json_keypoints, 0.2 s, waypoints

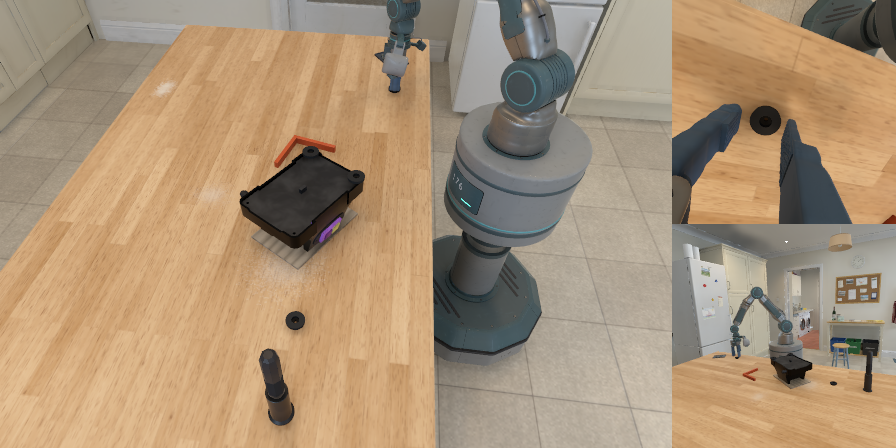R 155 -445 34, 4 7 -100, 49 87 8, 52. Base. Camera 847 727 858, -26 -62 -74, -92 38 0
{"arm": {"points": [149.5, -453.8, 153.2, 136.9, -476.6, 30.6, 172.5, -413.8, 36.7]}, "base": [0.0, 0.0, 0.000]}

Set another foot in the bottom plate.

{"arm": {"points": [150.2, -453.3, 149.8, 137.3, -476.6, 27.3, 172.9, -413.7, 33.0]}}
